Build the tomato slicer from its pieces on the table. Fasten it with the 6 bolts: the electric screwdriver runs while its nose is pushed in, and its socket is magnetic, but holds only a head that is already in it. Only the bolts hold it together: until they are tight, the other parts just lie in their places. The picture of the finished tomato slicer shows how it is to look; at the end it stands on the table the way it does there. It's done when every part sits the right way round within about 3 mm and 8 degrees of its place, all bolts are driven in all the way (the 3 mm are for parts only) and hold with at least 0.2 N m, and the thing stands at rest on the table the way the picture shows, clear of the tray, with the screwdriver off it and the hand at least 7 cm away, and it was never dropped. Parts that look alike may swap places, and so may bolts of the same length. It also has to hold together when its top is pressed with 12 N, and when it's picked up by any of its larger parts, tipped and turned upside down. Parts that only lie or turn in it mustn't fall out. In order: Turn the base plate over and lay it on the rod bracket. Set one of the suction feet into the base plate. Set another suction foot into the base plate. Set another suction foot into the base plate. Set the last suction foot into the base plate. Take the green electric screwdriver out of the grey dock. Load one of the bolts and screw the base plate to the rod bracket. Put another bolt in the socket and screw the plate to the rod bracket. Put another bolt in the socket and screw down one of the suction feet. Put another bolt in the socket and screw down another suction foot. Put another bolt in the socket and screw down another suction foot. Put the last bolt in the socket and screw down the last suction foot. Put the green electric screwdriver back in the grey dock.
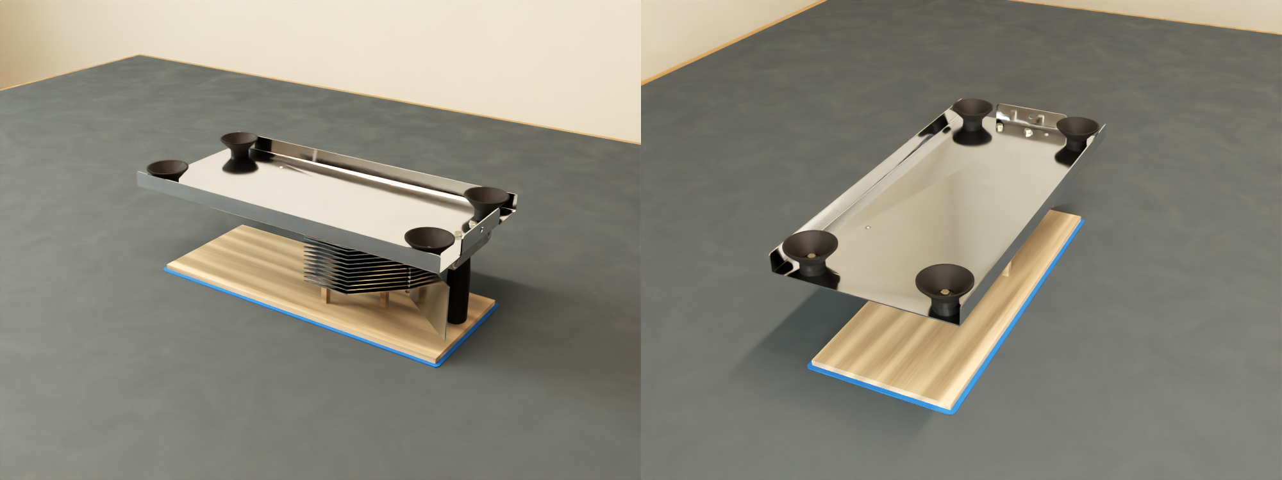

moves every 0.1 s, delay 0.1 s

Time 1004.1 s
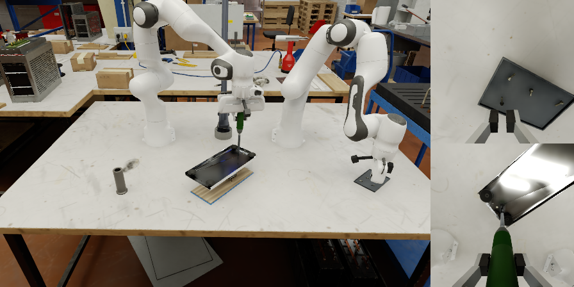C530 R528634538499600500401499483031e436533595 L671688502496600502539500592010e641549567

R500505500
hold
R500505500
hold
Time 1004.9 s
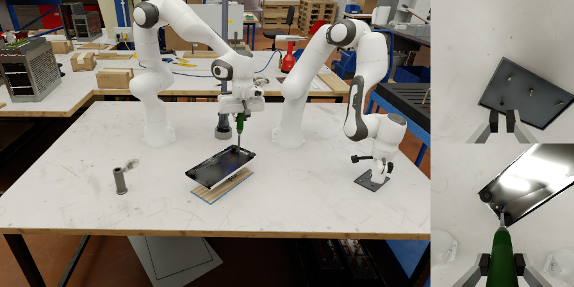C530 R528635538499600500401499483031e436533595 L671688502496600502539500592010e641549567

hold
hold
hold
hold
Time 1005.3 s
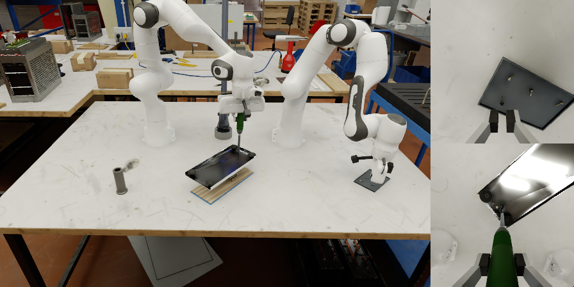C530 R528635538499600500401499483031e436533595 L671688502496600502539500592010e641549567

R500505500
hold
hold
R500505500
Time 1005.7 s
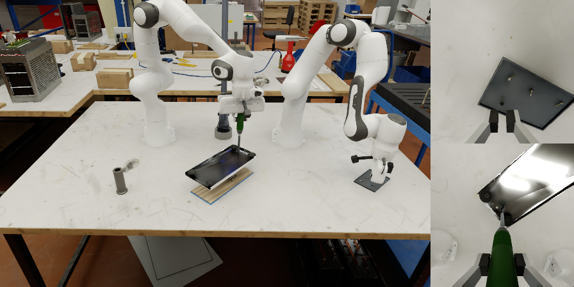C530 R528635538499600500401499483031e436533595 L671688502496600502539500592010e641549567

hold
hold
R499505500
hold
